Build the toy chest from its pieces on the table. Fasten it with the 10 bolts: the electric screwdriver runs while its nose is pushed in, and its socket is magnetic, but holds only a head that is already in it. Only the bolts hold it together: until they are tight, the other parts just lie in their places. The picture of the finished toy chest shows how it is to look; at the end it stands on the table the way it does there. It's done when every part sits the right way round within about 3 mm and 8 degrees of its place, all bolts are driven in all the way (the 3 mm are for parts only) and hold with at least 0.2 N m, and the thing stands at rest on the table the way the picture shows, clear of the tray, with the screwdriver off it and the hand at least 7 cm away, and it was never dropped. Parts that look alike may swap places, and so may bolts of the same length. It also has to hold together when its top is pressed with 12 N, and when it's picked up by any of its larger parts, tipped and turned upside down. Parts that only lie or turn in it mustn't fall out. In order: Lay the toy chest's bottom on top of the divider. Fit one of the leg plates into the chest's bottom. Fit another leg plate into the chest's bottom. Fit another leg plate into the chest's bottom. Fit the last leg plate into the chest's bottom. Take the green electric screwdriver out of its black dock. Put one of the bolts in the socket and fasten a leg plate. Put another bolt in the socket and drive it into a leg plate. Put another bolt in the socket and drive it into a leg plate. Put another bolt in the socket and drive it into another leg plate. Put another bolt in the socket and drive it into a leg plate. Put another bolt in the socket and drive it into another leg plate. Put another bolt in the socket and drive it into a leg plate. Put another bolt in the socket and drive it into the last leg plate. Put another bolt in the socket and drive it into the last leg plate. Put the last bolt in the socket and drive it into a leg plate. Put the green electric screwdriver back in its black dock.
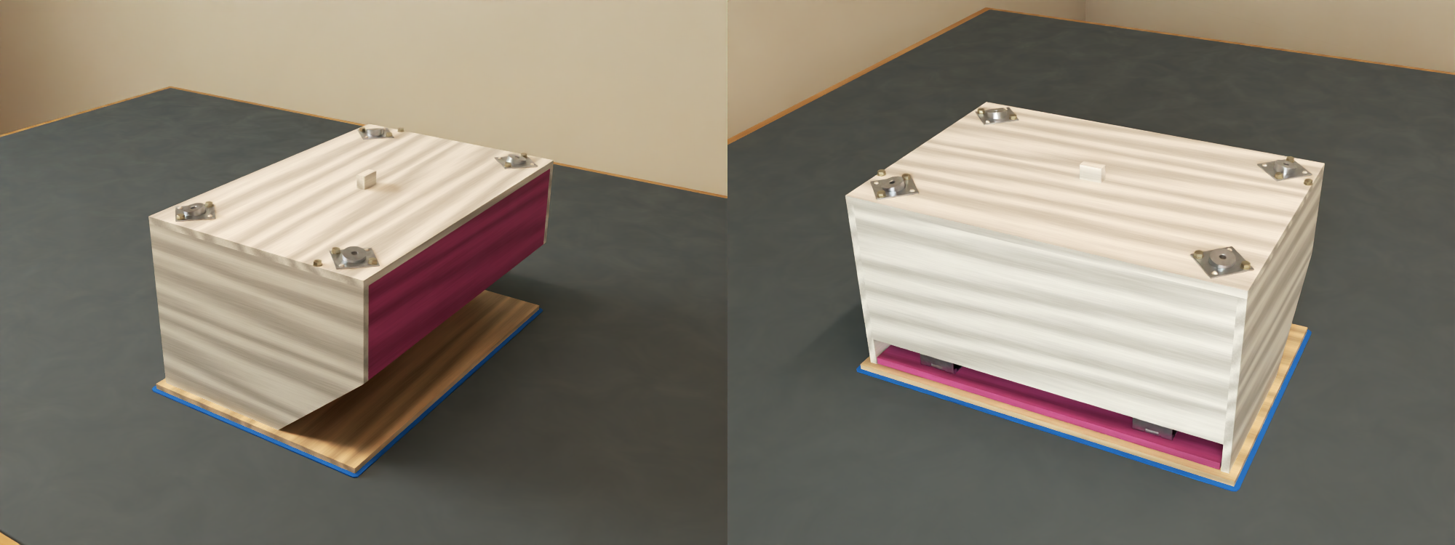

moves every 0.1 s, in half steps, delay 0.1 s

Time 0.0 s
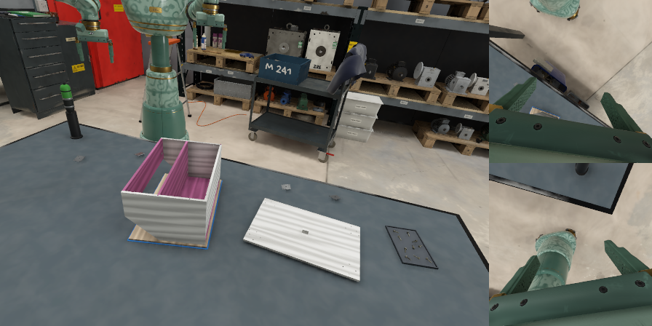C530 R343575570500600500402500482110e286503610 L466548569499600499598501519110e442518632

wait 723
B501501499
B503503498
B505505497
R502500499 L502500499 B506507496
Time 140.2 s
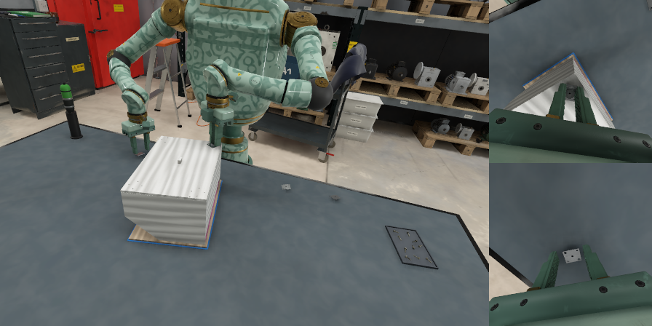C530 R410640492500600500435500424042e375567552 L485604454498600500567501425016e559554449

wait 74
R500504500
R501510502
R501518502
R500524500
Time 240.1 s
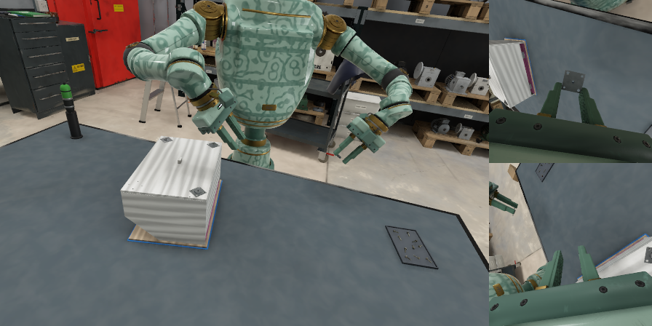C530 R509580414565574515462549421027e428548462 L585597445436576493574559468031e649552515

R551486558501492462500 L466440506481518527500
R549486558501492462500 L463442509481516527500
R549486558498492461500 L461446510479516527500
R551488558498492461500 L459446508477516528500
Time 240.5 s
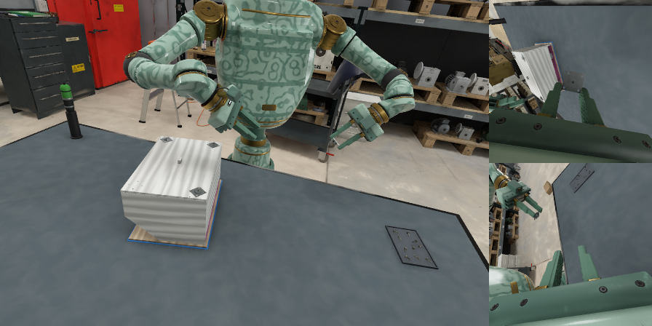C530 R520577426582554519482556419027e425556468 L577585446422561491557565450031e650554517

R551488556498494461500 L456448507477514526500
R550488554497496463500 L454450508477512526500
R549490556497496463500 L450454509477512526500
R549492556497496461500 L449458509475512527500e486526502
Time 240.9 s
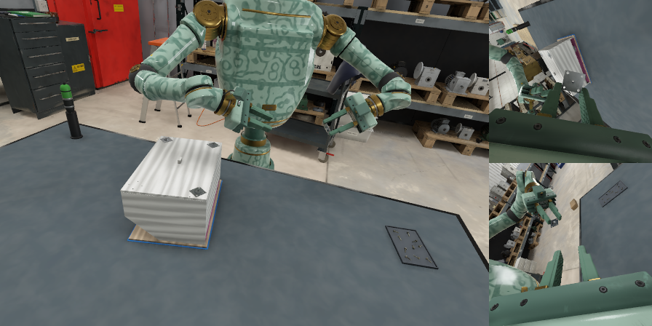C530 R530575436592533521498557418027e427567476 L569576448412546491541565436031e648558518

R548492554497496461500 L446462508475510527500
R549492550497498463500 L443466505475508527500
R539492540497500470500 L442472503475506527500
R526494523497500478500 L441480499474506525500
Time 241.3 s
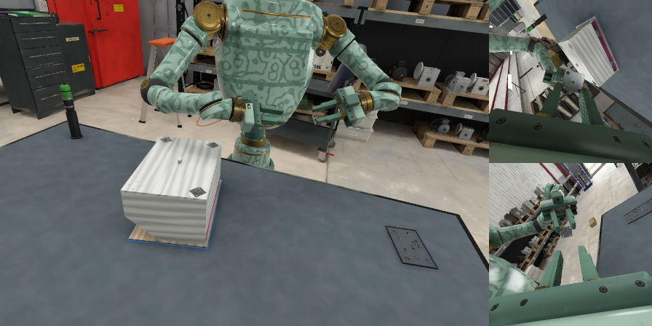C530 R540573447597508523515553417027e434579485 L558568449404527490524557422031e642566518

R514496510498500488500 L449488497481504519500
R509500508 L461494495490500509500
R506500506 L478498496
L491500499500500500500
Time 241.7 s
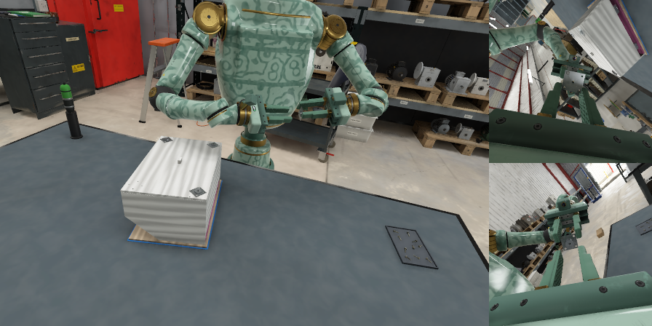C530 R543572450597501522519551416027e437581487 L548566448402515490516550415031e636571516

hold
R500500500
hold
hold
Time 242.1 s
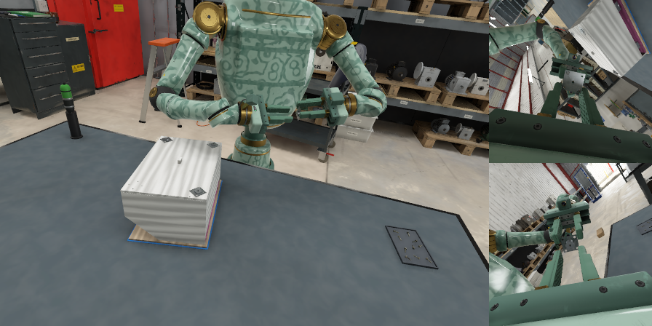C530 R543573450597501522519551416027e437581486 L548566448402515490516550415031e636571516

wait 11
R502500501
R509500503499500498500
R516500505
R521500506
R520498504
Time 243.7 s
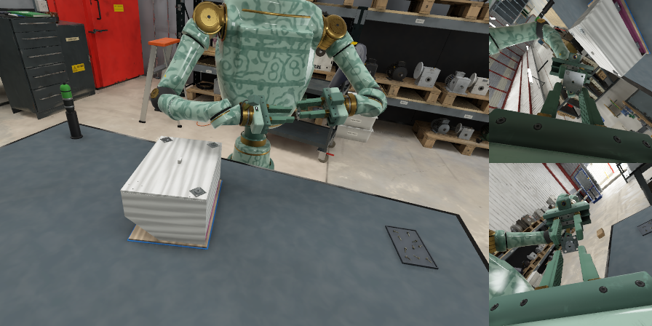C530 R546573451597500523519550416027e439582486 L548566448402515490516550415031e636571516

R516498504
R511500503502500499500
hold
hold
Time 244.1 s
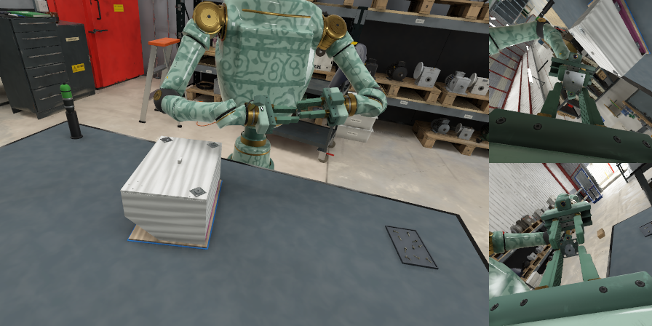C530 R549573451597500523520551416027e441583486 L547566448402515490516550415031e636571516

R501498502500500500486
hold
hold
hold
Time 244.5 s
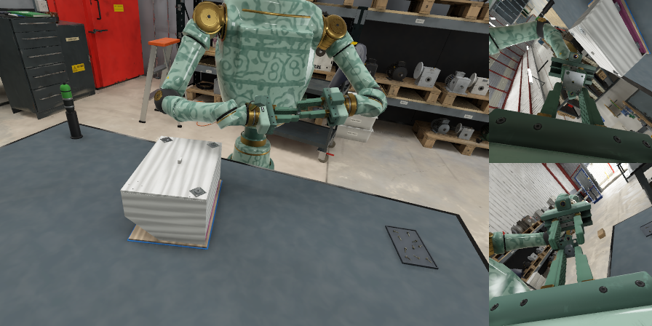C530 R549573451597500523520551416016e441583486 L547566448402515490516550415031e636571516

hold
R498500501500500500496
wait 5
L501498502500500500514
L501498502500500500511
hold
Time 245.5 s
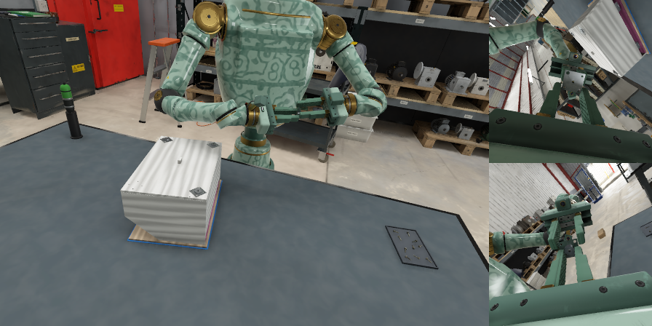C530 R549573451597500522520551416016e441583486 L548566448402515490516550415042e636571516

R501498502
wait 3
R494500500 L504500501
R484500496498500501500e485492500 L515498502
R468500491494500506500 L526496503501500498500
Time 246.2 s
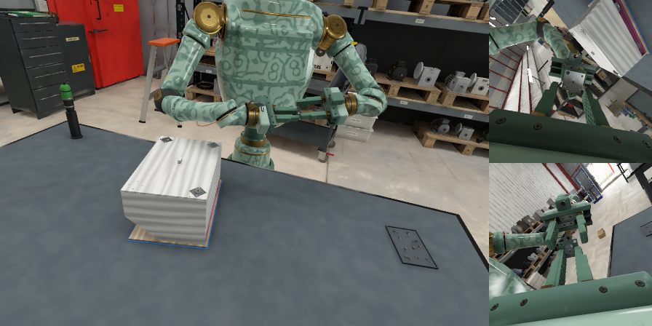C530 R548573451597500522519551416016e440582486 L548566448402515490516550415042e636571516

R450502482485500513500 L535496504501500491500
R437506473479498519500 L543498504505498484500
R431506465474498525500 L547502504511498474500
R427506460473496527500 L552504505513498467500
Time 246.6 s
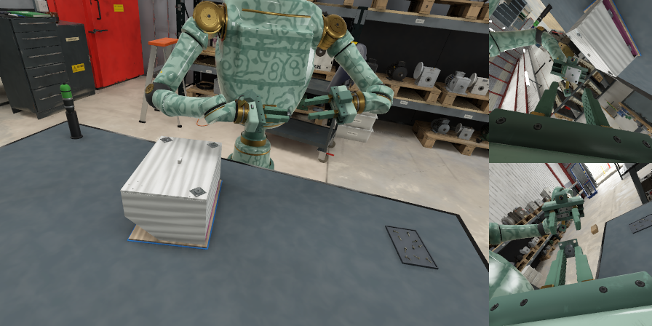C530 R537574446597513522515542411016e430575483 L556566449403524490521551417042e643564518

R424506456473494527500 L554506506512498465500
R424508456475494527500 L554506506512496465500
R424508456475494527500 L554504506512496465500
R426508456475492527500 L554506506512496465500
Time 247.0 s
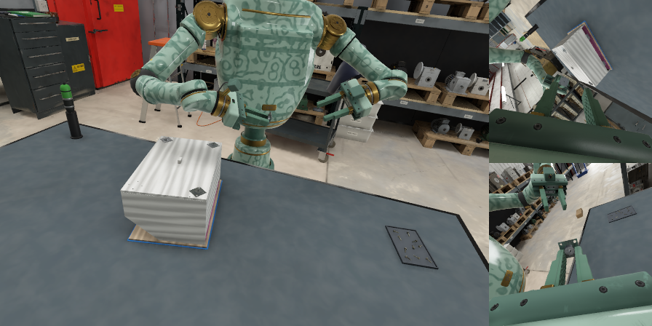C530 R519576436590538520511525404016e422564479 L569567450414551491538551423042e650553517

R426508456475490528500 L556508506510496465500
R426508456475490528500 L556508506510494465500
R423510454475488528500 L557508508510494465500
R425510454477488528500 L555510508510494465500
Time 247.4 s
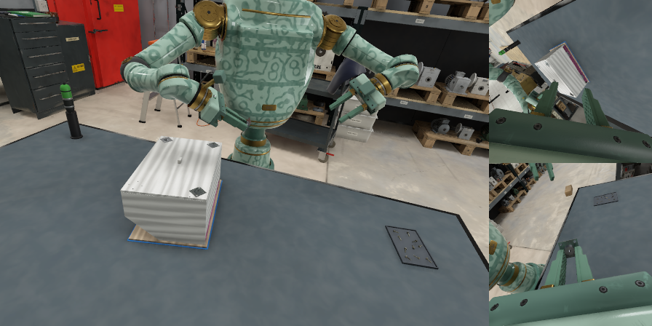C530 R504577427580557518514511402016e418555475 L579569451428569492552546428042e654543517

R425510454477488528500 L555512508510494465500
R425512454477486528500 L557512508510492465500
R425512454480484529500 L559510507508492466500
R425512452480484529500 L559512507508492464500
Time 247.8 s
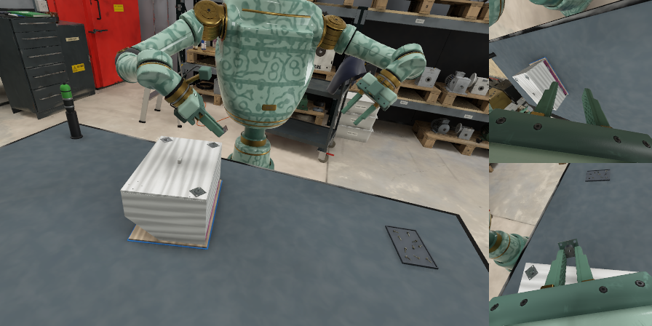C530 R486580416563576515525498403016e418549471 L593572453450587494568535435042e656537517

R423514454480484529500 L557514508508492464500
R423516454482482529500 L557516508508492464500
R423518454482482531500 L556518506506492465500
R425520454484482530500 L552522505506490465500
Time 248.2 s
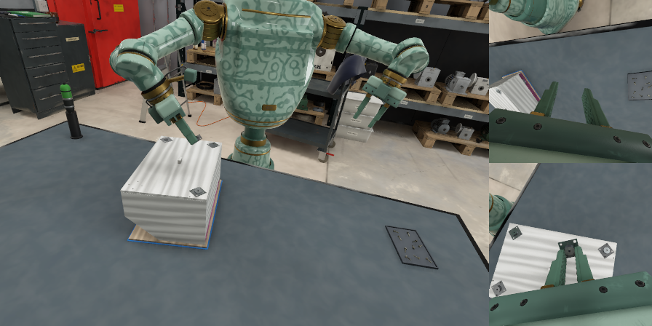C530 R471583407547587511537492407016e420545467 L603575454472596497578521441042e657532516

R427522453484482530500 L548528506506490465500
R427524453484480530500 L535528506503492470500
R427528453487480531500 L520522504503494476500
R430536457487480531500 L509514501502496485500
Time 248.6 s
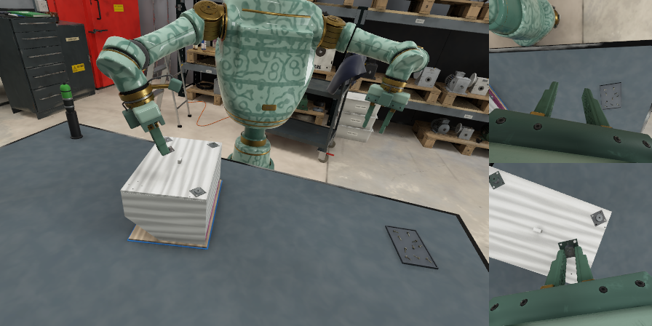C530 R455587397526596506551492415016e424544463 L612581455494600499584504446042e656531514

R435544459487480533500 L504508501
R451550469490482528500
R471552480492484523500
R486546490495490516500
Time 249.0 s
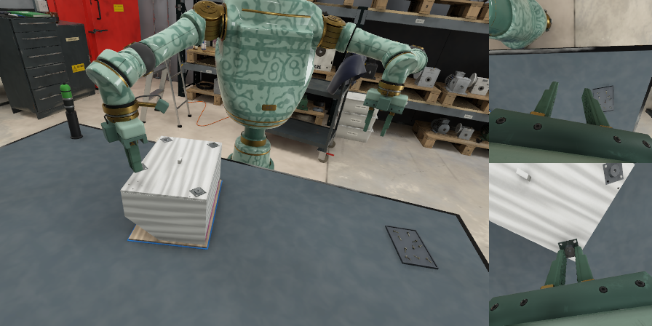C530 R442598389503600502565499424016e430546460 L613582455499600499585501448042e656531514

R497532497 L498500501
R501518502
R502508501 L501500502
R502504499 L501500502
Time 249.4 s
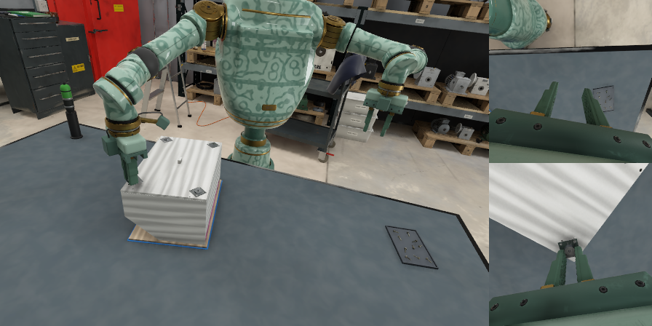C530 R441603388500600500566500425016e430548460 L613582455499600499585501448042e656531514

R502504499
hold
hold
hold
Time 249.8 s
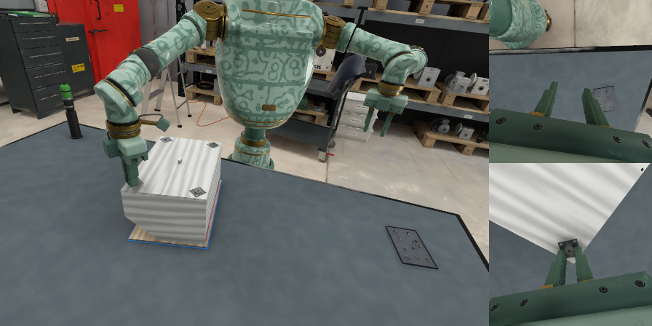C530 R442603388500600500566500425016e431548460 L613583455499600499585501448042e656531514

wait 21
R501500502
R501504502
R500506500
R500506500
R501506502
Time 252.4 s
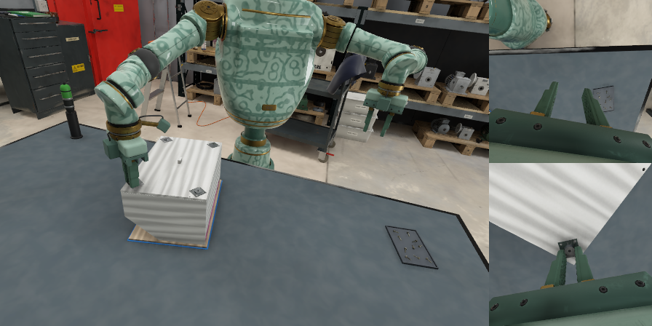C530 R442604388500600500566500425016e431549460 L613583455499600499585501448042e656531514

R499506502
hold
R500502500
hold
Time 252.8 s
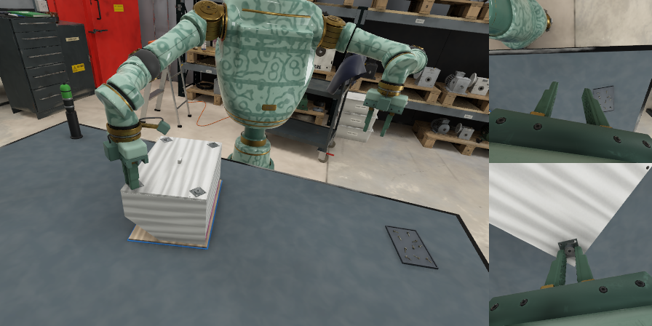C530 R441605388500600500566500425016e431549460 L613582455499600499585501448042e656531514

hold
hold
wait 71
R500500500500500500514
R500500500500500500508
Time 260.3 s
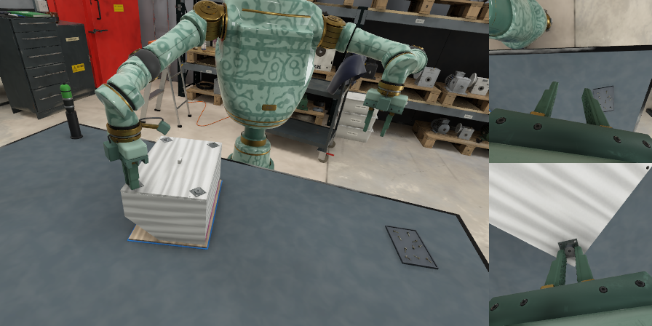C530 R442605388500600500566500425028e431549460 L613582455499600499585501448042e656531514

hold
hold
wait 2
R501494502
R501484502
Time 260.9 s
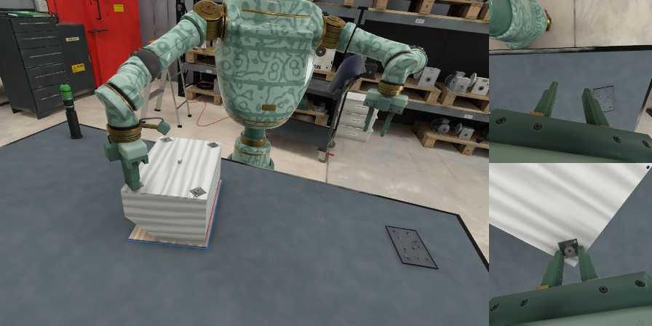C530 R442605388500600500566500425024e431549460 L613583455499600499585501448042e656531514

R498470501
R498454501
R501434502
R501412502
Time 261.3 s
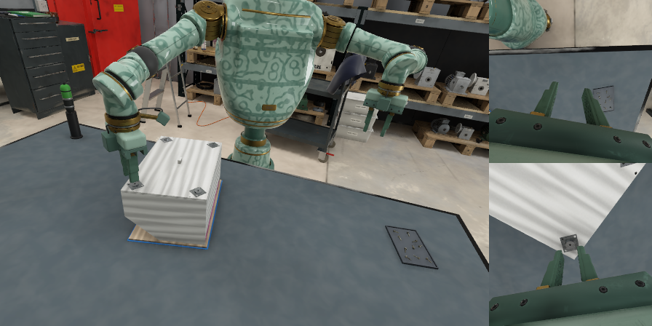C530 R442596388500600500566500425024e429546460 L613583455499600499585501448042e656531514

R501402502
R502408499
R500424500
R498448501
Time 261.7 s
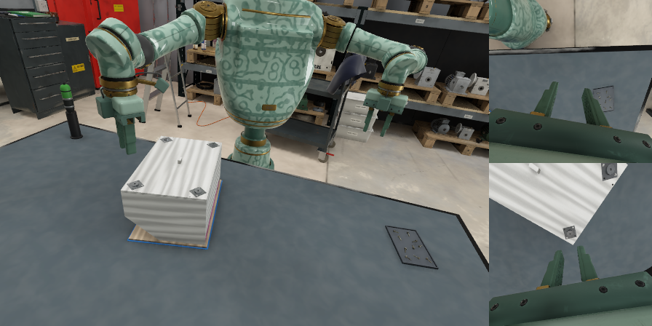C530 R442577388500600500566500425024e428537458 L613583455499600499585501448042e656531514

R498470501
hold
hold
hold
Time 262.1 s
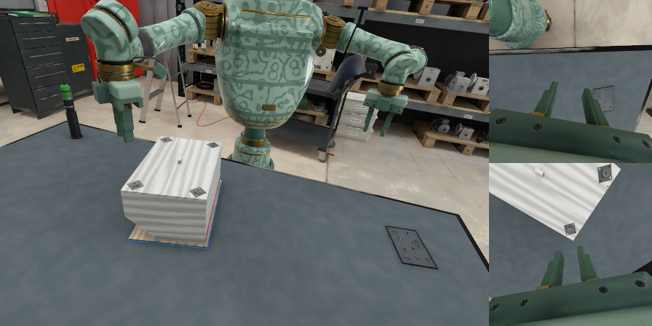C530 R442573388500600500566500425024e428535457 L613583455499600499585501448042e656531514

R501498502
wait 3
B499499495
B498497485
B497494473
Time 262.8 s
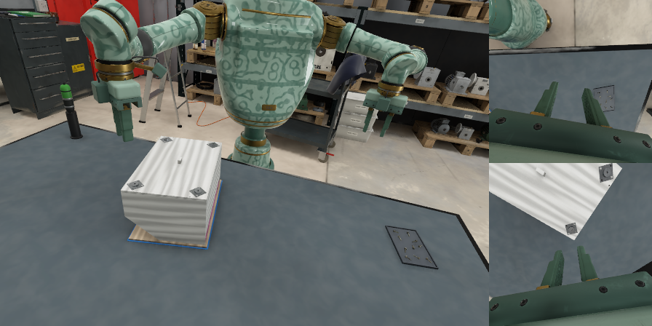C530 R438573390500600500564501424024e425535459 L611583453499600499584501446042e655531512

B495492462
B494490452
B493488443
B491486435
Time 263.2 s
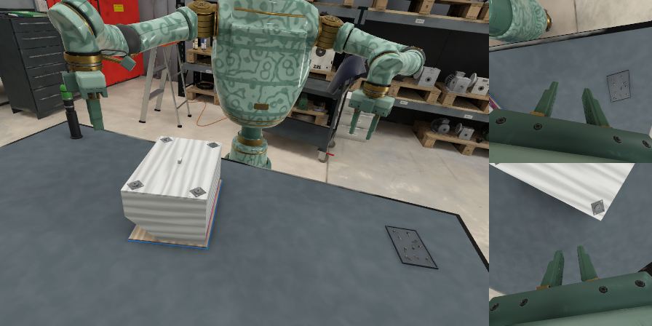C530 R413573405500600500553501415024e410535475 L592583444499600500576501435042e644531496

B490485428
B490484424
B489484421
B489484419
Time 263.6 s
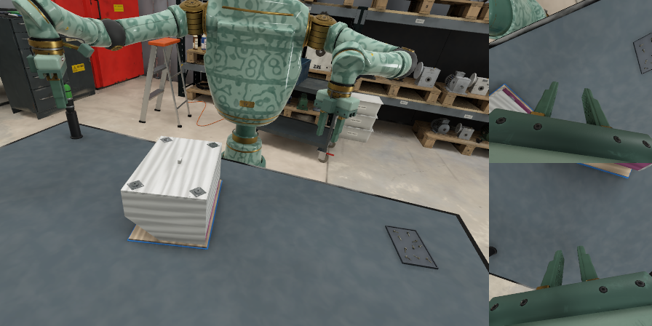C530 R372573441500600500531500405024e389535506 L556583434499600500557501418042e622531474

B489484420
B490484423
B490485428
B491486433
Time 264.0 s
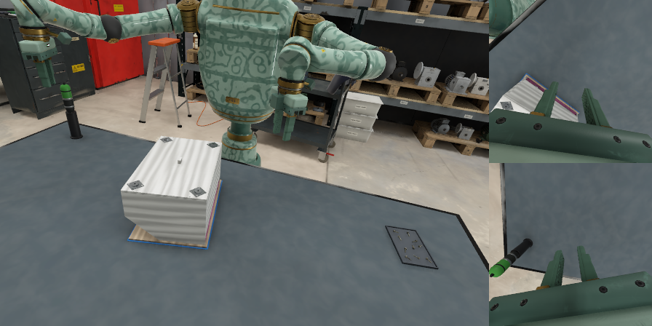C530 R348573476500600500511500401024e376535541 L527582433499600500540501408042e596531457

B492487440
B494489450
B495491460
B496494471
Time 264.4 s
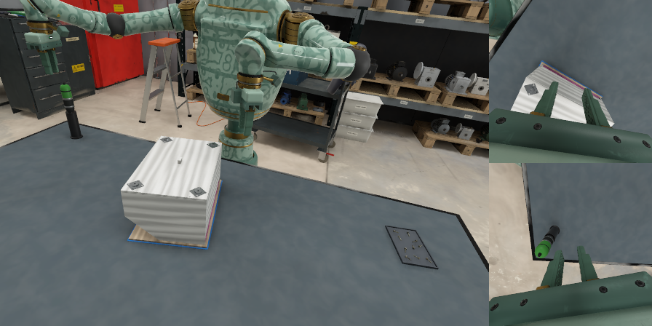C530 R333573506500600500496500400024e371535566 L504582436499600500526500403042e576531449

B498497482
hold
hold
hold
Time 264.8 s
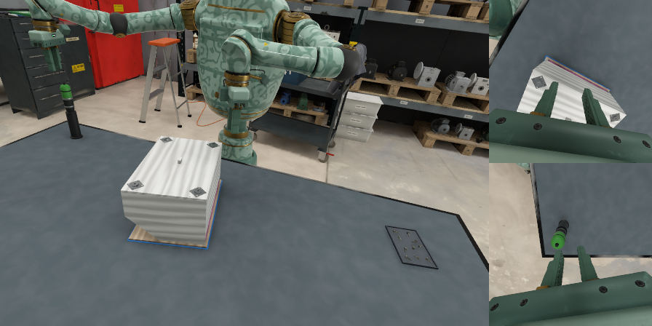C530 R332573512500600500493500400024e371535571 L499583437499600500522501403042e572531448

hold
hold
hold
hold
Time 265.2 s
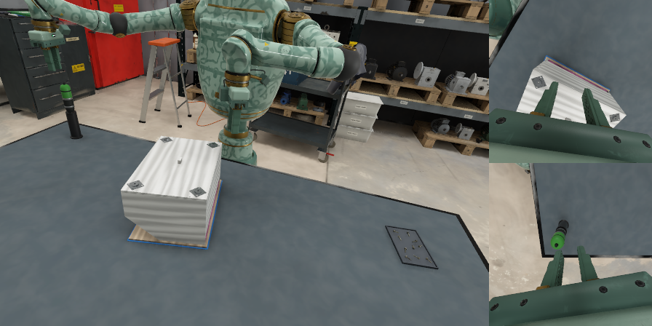C530 R332573512500600500493500400024e371535571 L499583437499600500523501403042e572531448

hold
hold
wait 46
R501500502500500500506
R500500506500508500500
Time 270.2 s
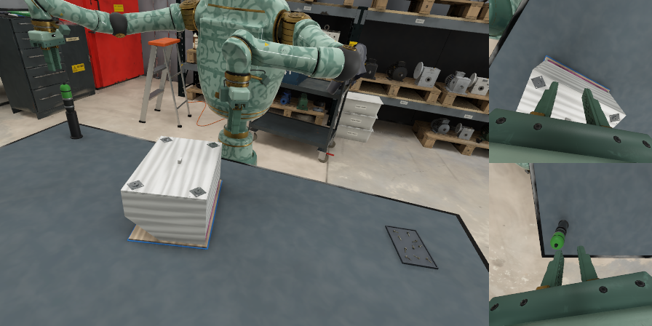C530 R332573512500600500493500400030e371535571 L499583437499600500523501403042e572531448

R500502513500516500512
R500506519500526500500
R499510523500532500508
R499514523500536500500
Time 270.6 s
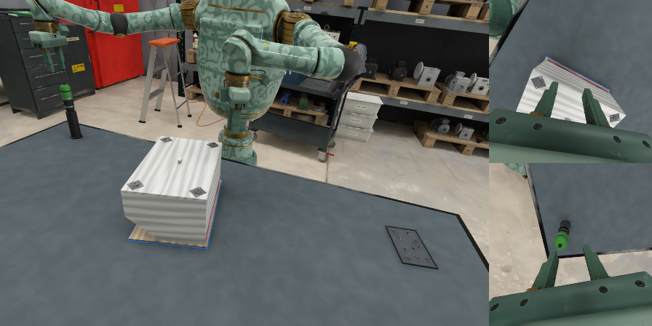C530 R331575516500600500472500404050e370536575 L499583437499600500523501403042e572531448

R499518523500538500508
R500520521500538500500
R499522517500536500500
R500524513500536500500
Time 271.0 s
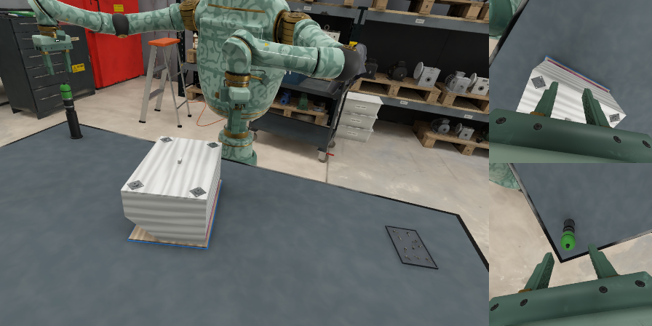C530 R331579520500600500450500413058e370537580 L499582437499600500523501403042e572531448

R499524511500536500500
R500520506500530500500
R501516504500522500500
R501508502500514500500
